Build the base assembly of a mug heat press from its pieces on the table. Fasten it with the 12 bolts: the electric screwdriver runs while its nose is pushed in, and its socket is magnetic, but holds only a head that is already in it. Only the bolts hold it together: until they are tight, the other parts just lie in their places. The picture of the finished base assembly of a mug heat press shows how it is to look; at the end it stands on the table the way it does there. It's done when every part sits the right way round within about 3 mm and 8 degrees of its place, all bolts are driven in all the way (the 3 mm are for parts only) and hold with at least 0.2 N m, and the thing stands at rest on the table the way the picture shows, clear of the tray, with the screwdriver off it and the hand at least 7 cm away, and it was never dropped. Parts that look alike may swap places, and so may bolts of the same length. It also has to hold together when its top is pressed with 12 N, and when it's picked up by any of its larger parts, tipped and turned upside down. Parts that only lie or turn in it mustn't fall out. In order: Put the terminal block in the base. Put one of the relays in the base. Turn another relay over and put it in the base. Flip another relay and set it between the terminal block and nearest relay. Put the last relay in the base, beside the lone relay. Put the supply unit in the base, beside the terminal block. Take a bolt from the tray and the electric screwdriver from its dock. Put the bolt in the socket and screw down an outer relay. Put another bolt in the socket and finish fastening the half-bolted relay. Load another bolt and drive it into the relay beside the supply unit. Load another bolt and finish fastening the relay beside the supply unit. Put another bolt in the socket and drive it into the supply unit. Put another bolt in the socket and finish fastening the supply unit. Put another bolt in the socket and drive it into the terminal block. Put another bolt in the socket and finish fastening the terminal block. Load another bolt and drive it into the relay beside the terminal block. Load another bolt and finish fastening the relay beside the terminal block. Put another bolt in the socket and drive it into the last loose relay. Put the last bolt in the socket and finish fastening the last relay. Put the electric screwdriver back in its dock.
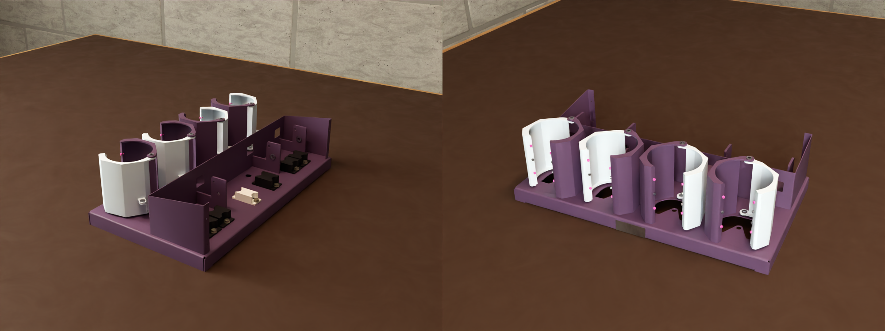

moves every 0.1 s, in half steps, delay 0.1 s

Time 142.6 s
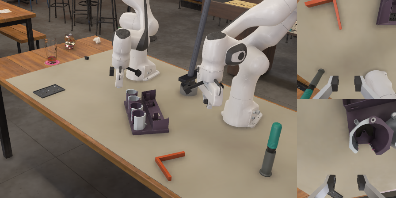C527 R470689666492598517502517402040e490555737 L569663566500600500481500598029e660561625

R407498548497512502500
R408498550497514502500
R408498550497516502500
R407500548497516502500
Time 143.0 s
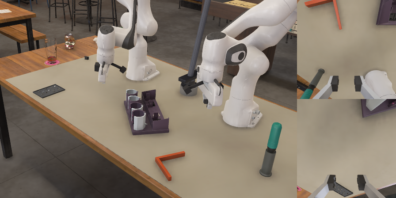C527 R448688678493599515491514401040e488554743 L569663566500600500481500598029e660561625

R407500548497514502500
R406504549497514502500
R407502551497516502500
R409502551497516502500
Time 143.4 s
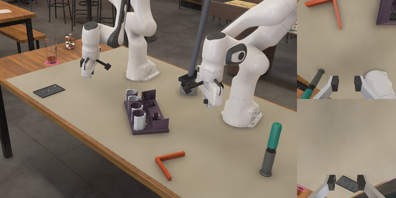C527 R428689689494599513480511403040e482554744 L569663566500600500481500598029e660561625

R414500555497518502500
R421500563497518502500
R433500574497518502500
R445500586497518502500
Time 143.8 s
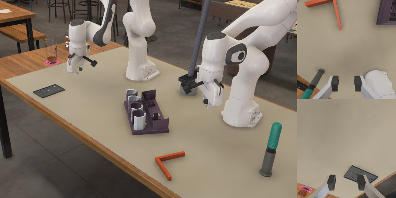C527 R413689700495599511470509405040e478555745 L569663566500600500481500598029e660561625

R457500595496518500500
R467498595496516500500
R477498599497516502500
R484498604497516502500
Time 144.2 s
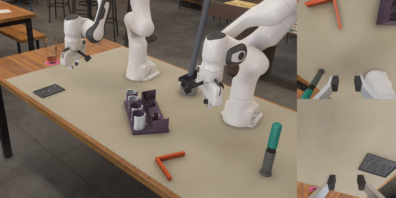C527 R404688719496600508458505409040e477554750 L569663566500600500481500598029e660561625

R490498605497516499500
R493500606497516499500
R493500606498514501500
R491502604497514499500
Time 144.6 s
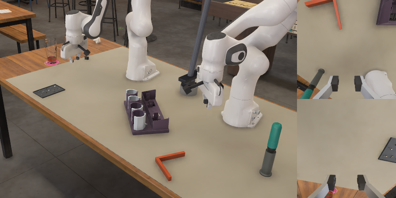C527 R402688745497600505447502415040e480553757 L569663566500600500481500598029e660561625

R489502603497514499500
R487504604499514498500
R487502604500514500500
R489502603500514500500
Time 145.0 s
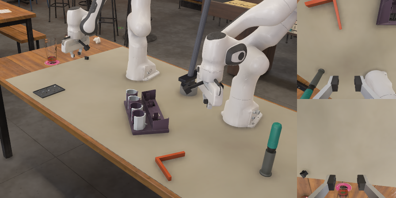C527 R400689764498600503440501420040e479554760 L569663566500600500481500598029e660561625

R491502604500512500500
R494506605499512498500
R500512603497512499500
R508516603497510499500
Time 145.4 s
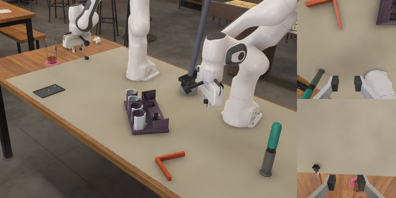C527 R399690789499600501433500426040e474555764 L569663566500600500481500598029e660561625

R517522600500510500500
R524528596502510499500
R531534589502508499500
R534538582500506500500e459520525
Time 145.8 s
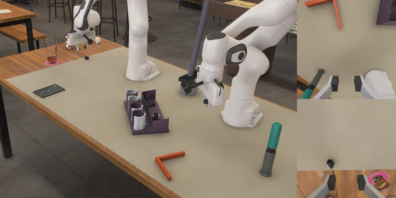C527 R403695807499600501428500430040e468557766 L569663566500600500481500598029e660561625

R531534565500504500500
R520522544
R509510523
hold
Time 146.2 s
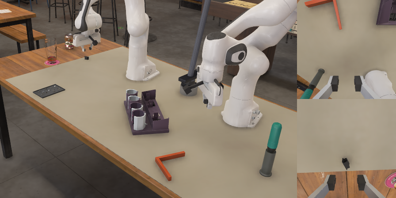C527 R408700820499600500427499432040e461561771 L569663566500600500481500598029e660561625

hold
hold
R500500500
hold
hold
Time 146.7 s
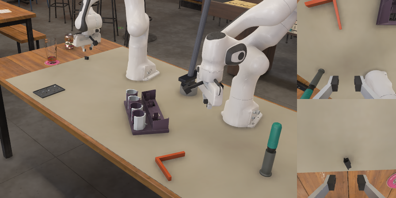C527 R408701820499600501427500432040e460561771 L569663566500600500481500598029e660561625

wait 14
R500500500500500500506
R498502501498492501500
R497506502498478501500
R498508504497460502500
R497510507493444504500
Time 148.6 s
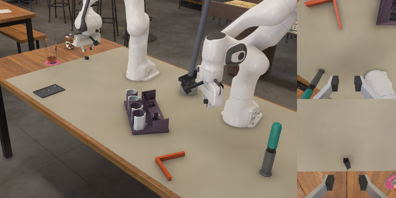C527 R408702821499600499435499424046e460561772 L569663566500600500481500598029e660561625

R497510507491434505500
R498512504493430507500
R498510504494428509500
R499512506495426510500
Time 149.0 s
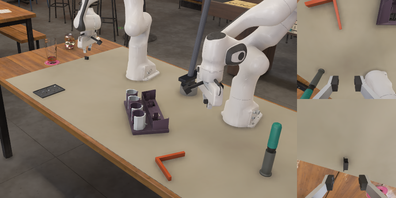C527 R407703822497600494473493404046e459563776 L569663566500600500481500598029e660561625

R498510504494426513500
R498510504494428513500
R498508504495428515500
R498510504495428515500
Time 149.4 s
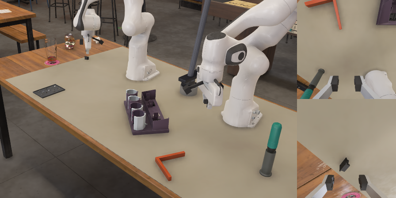C527 R407706823494599487528489404046e459564781 L569663566500600500481500598029e660561625

R498510504496428517500
R498510504497430518500
R499510506499434517500
R499512506498442515500
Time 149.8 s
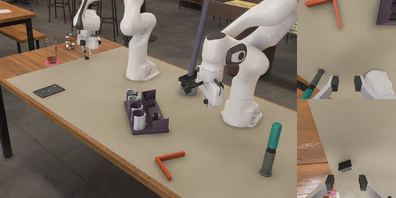C527 R406708824491598481574493433046e460566786 L569663566500600500481500598029e660561625

R498510504497458511500
R498506504500476507500
R498502501500490504500
hold
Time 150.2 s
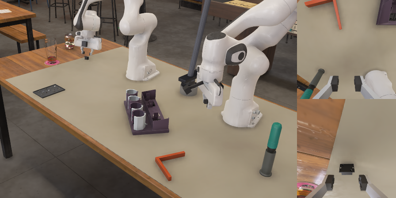C527 R405710825490597477592500461046e460567790 L569663566500600500481500598029e660561625

hold
hold
R501500502
hold
hold
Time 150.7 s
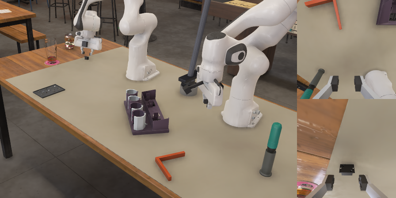C527 R405710825490597477592501462046e460567790 L569663566500600500481500598029e660561625

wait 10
R501508497500502500500
R500518496500504500500
R501526494
R501524497
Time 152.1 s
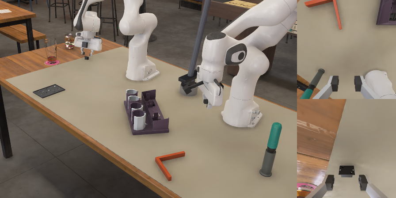C527 R406713824489597477592501460046e458569792 L569663566500600500481500598029e660561625

R502518499
R500512500
hold
hold
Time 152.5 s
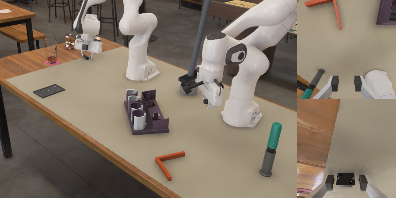C527 R406716824489597477592501460046e457571793 L569663566500600500481500598029e660561625

hold
R500500500500500500482
hold
hold
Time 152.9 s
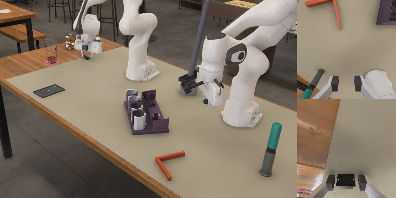C527 R406716824489597477592501460037e457571793 L569663566500600500481500598029e660561625

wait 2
R500500500500500500493
R500494500500500500504
R501484502
R499474503
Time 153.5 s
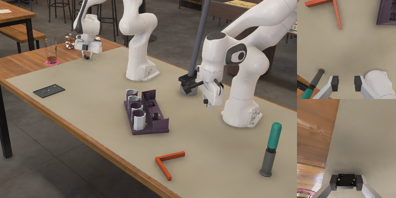C527 R406715824489597477592501460033e458570793 L569663566500600500481500598029e660561625

R501470502
R500476500
R502488499
hold
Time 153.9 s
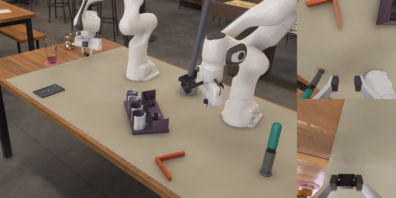C527 R406710824489597477592501460033e460567790 L569663566500600500481500598029e660561625

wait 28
L500500500500500500505
R499492498 L494500506500502500500
R497480495500498500500 L482498516501506502500
R486470473500492500500 L465498531499512503500
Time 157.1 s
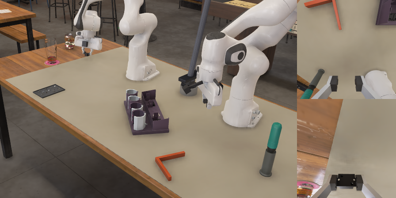C527 R406709824489597477592501460033e461567789 L568663567500600500482500598034e660561624

R473468441500484500500 L452498544496520505500
R466468415500476500500 L440496558494530506500
R464468404500472500500 L429492568494538509500
R467470398498466501500 L425492572490546511500e488498472
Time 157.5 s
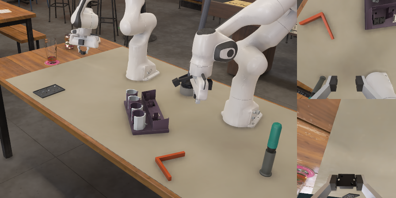C527 R399701808493597476597501475033e463562779 L555662579495600497503503600034e657561621

R473474395498462501500 L424492571488552512500
R482478396497458502500 L424494571486558511500
R493482394497456502500 L423496569483562511500
R499484392495454503500 L423496569480566510500
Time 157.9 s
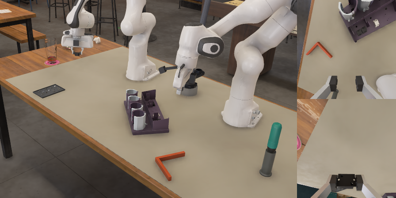C527 R395697788498596474600502501033e465559773 L541660592487599491537514592034e653560617

R501484391493452504500 L423494569479568511500
R501486391492450503500 L423494569476568510500e440484495
R500490390490450499500 L423494569472568508500
R500492390487448498500 L422492572469568507500
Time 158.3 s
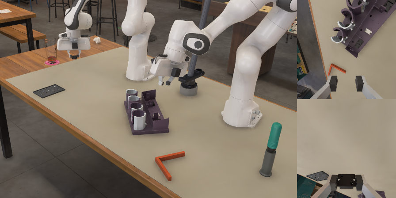C527 R395694762508595471591505541033e468557763 L523659608473595482578532554034e638555616

R502492393483446496500 L423492573468566506500
R502488393481446495500 L423490573467562504500
R504488392477448493500 L422488572466560502500
R508486391474450492500e473510502 L423490569468556501500
